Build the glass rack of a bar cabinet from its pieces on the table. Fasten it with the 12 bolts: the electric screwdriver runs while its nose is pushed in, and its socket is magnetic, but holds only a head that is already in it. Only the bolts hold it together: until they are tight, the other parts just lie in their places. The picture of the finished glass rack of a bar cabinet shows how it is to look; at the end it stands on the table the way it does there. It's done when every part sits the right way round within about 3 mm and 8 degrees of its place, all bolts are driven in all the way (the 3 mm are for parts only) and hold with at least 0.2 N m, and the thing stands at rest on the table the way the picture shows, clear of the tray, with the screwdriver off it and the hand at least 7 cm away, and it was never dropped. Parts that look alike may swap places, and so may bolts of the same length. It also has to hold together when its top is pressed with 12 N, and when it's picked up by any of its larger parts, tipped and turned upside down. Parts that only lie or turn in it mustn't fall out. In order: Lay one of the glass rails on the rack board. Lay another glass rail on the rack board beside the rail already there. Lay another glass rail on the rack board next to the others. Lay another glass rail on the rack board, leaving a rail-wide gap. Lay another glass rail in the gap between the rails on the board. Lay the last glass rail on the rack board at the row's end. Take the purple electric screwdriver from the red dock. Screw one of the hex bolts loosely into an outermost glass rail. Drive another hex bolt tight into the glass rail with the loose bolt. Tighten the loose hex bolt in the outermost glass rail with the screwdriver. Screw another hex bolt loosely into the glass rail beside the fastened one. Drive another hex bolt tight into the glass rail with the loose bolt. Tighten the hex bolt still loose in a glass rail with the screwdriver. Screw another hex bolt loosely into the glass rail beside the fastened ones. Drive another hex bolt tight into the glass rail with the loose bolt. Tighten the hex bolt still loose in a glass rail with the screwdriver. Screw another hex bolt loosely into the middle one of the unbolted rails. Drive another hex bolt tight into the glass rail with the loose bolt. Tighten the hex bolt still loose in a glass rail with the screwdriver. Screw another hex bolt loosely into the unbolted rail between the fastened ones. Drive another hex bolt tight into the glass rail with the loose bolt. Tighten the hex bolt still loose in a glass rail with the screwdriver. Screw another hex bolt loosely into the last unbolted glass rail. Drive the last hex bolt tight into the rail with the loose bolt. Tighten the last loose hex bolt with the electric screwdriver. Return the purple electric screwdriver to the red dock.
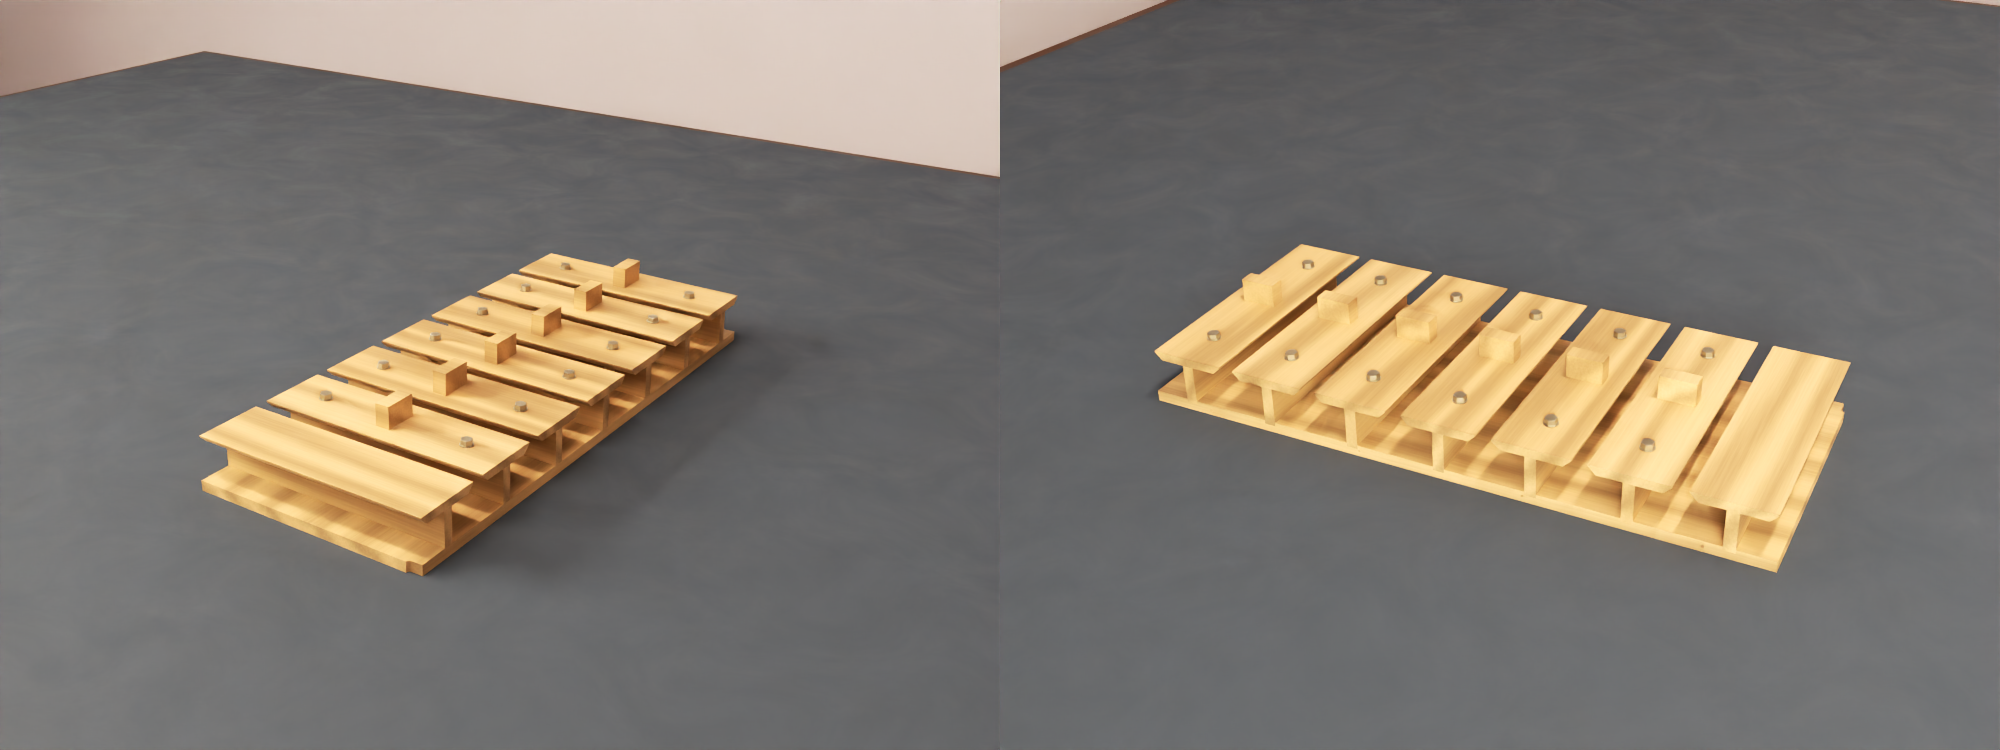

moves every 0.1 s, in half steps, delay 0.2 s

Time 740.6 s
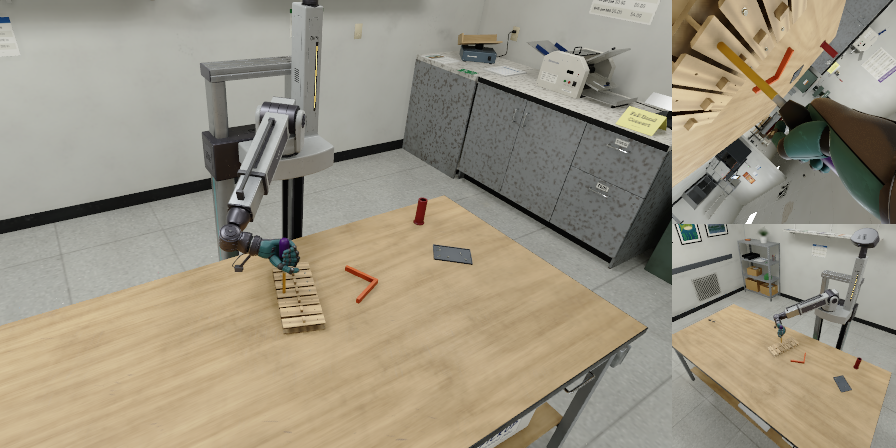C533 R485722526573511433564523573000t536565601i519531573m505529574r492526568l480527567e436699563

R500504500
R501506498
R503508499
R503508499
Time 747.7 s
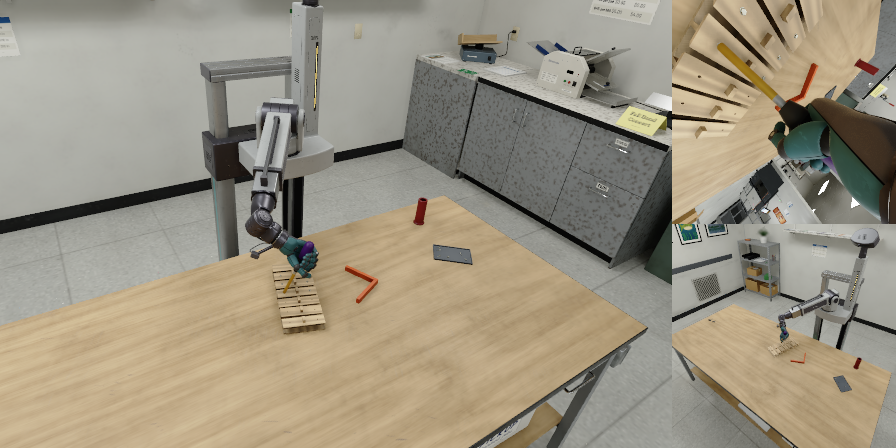C533 R497729527560534428552552568000t536565602i519532573m505529574r492526568l480528567e456688569

R500486500
R498482499i501499495
hold
hold
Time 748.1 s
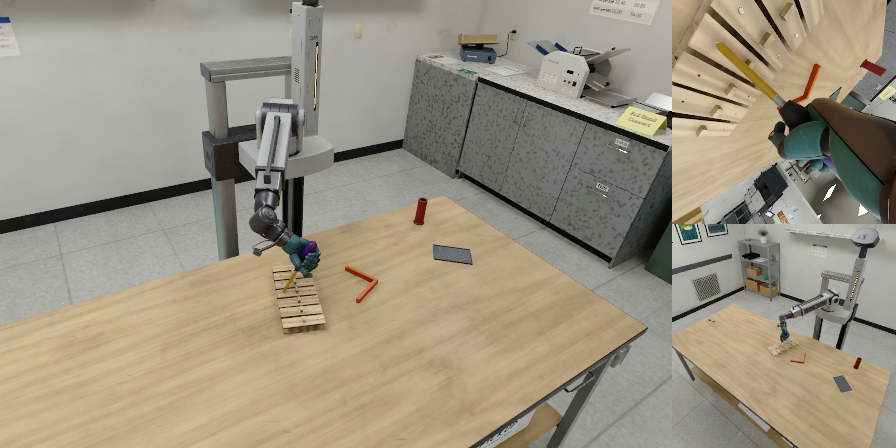C533 R498727527559535427551554567000t536565602i519532573m505529574r492526568l480528567e456685570

hold
hold
Rt497502499
hold
Rl502500485
Rt497502499r501500495
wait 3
Rr500500495
Rt497503499
hold
Rr499500494l503501485
hold
hold
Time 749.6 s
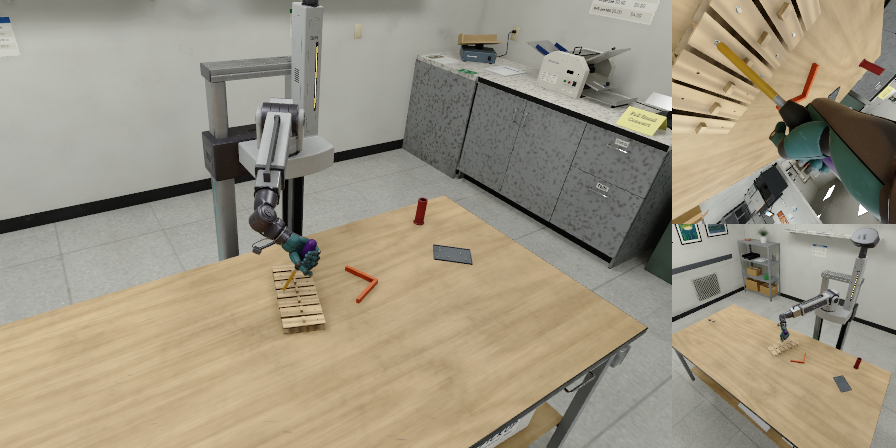C533 R498726527559535427551554567000t534565602i519531574m505529574r492526568l480528567e456685570

hold
hold
Rt497503498l502500485
hold
hold
Ri501498495
hold
Rt497502499
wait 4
Rl503501485
Rr501499494
hold
Ri502499494
hold
Rr500500495
hold
hold
Rt498503499
hold
Rr499500495
hold
hold
Rt498503499l502500485
hold
Rt498503498r500501495
hold
Rt499501499
Rt499500500
hold
hold
Ri501500494
Rl503501486
hold
hold
Rr500500494
Ri500499494
Rt497502499
Rl502501486
Ri501499495
hold
Rt497502499
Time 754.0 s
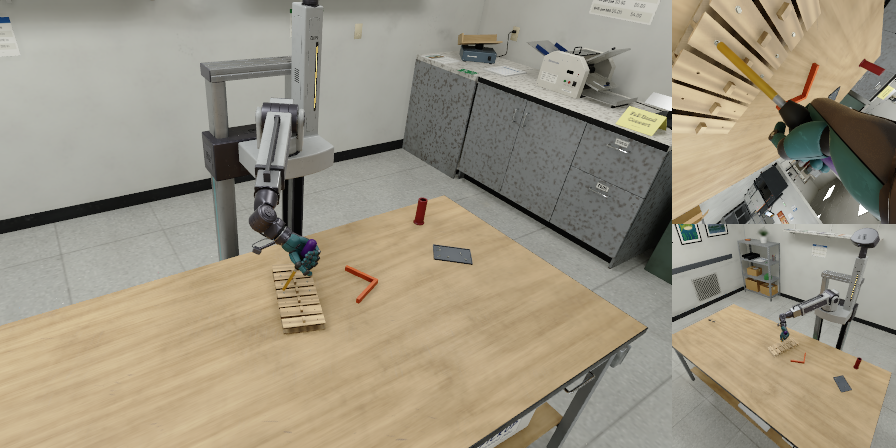C533 R498726527559535427551554567000t535565602i519532574m505529574r492526568l480528567e456685570

hold
hold
Rt497503499
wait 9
Ri502499495
hold
hold
Rt498503498
hold
hold
R501498498
R503482499
R506460502t497503499
R523448512503496499500l502501486
R547444524502490496500
R567460536502486494500
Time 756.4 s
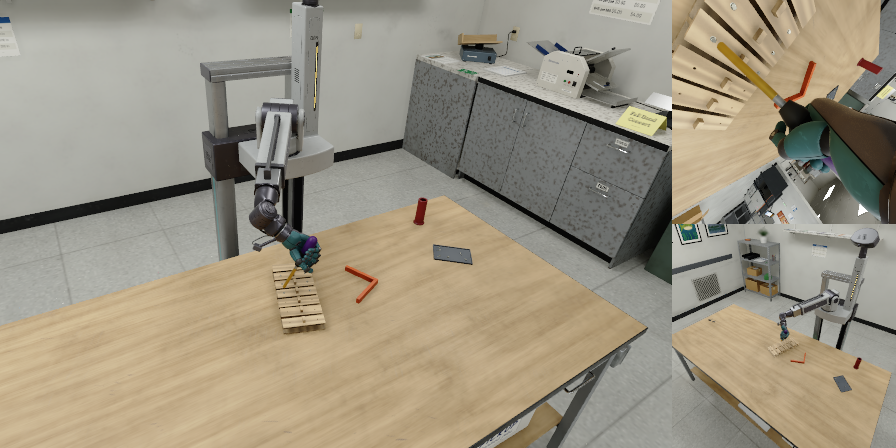C533 R499721528559535428551554567000t535565602i519532574m505529574r492526568l480528567e458679570

R581482544505486493500
R586494549505484493500r500499494
R586498549503482493500
R585500546503482493500i501498494
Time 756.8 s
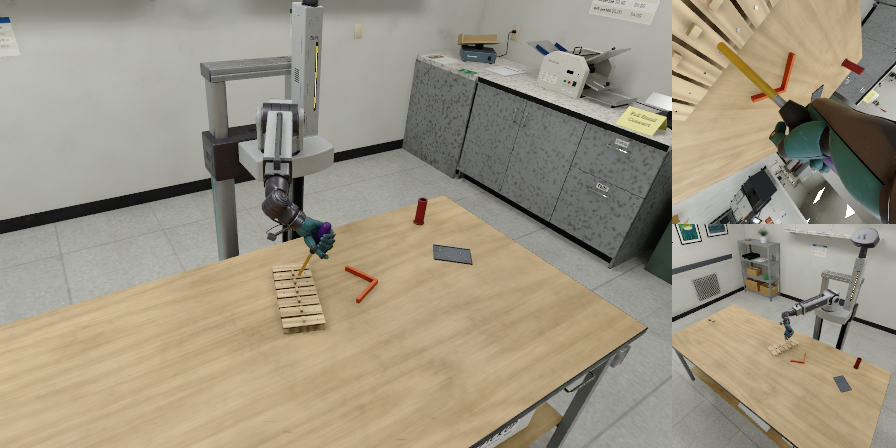C533 R514714537567534434546550573000t535565602i519532574m505529574r492526568l480528567e469676575

R585502546505482493500
R587502547505480493500t497503498
R587502547505480493500
R587500547505480493500r500500495
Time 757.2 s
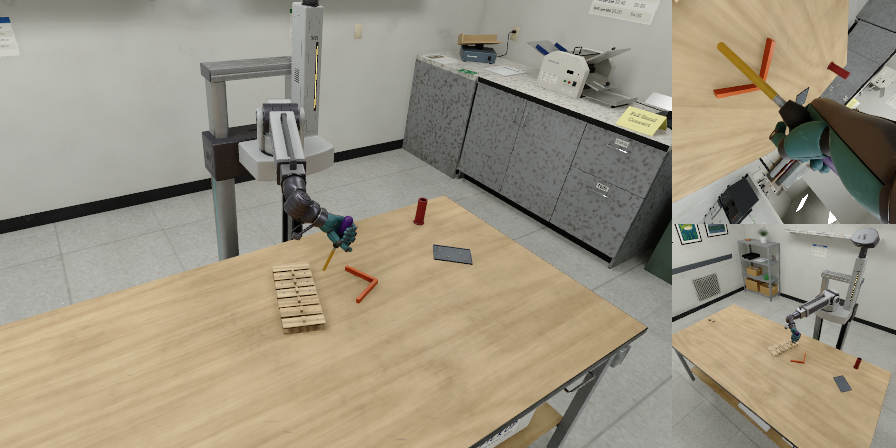C533 R534713548577532444539546580000t535565602i519531574m505529574r492526568l480528567e482678578

R587498547505480493500
R587498547505482493500t498502499
R585500546505482493500
R586500544507480494500
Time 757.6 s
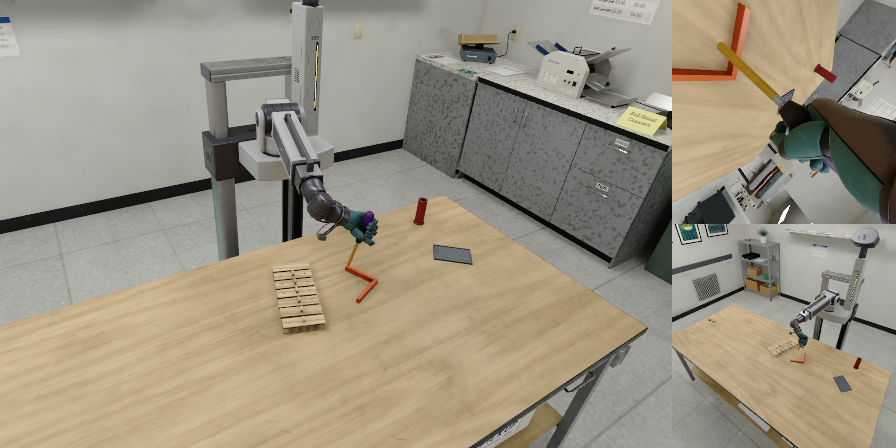C533 R553713559585529457529542586000t535566601i519531574m505529574r492526568l480528567e497679581

R587500545507480494500
R587500545505482493500
R585502546504482495500
R585502546504482495500t499502499
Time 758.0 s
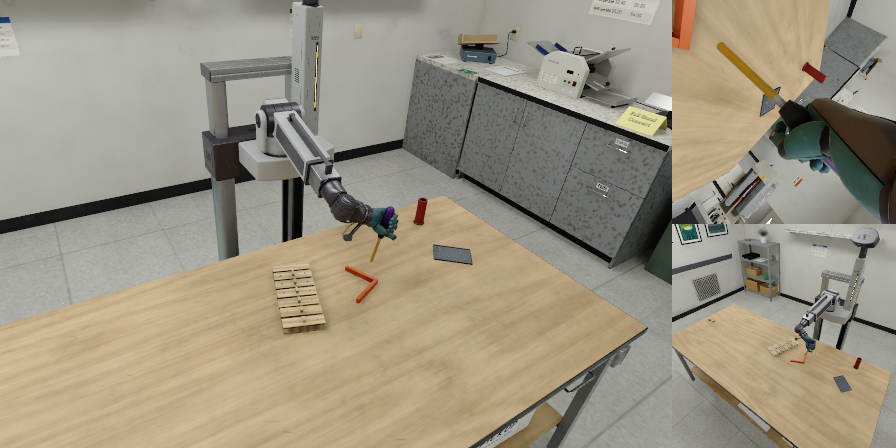C533 R573713570592526470519537591000t535565601i519531574m505529574r492526568l480528567e513682582

R585500546507482494500r500501495
R587502547507482494500
R589502546507482494500
R587502545504482495500
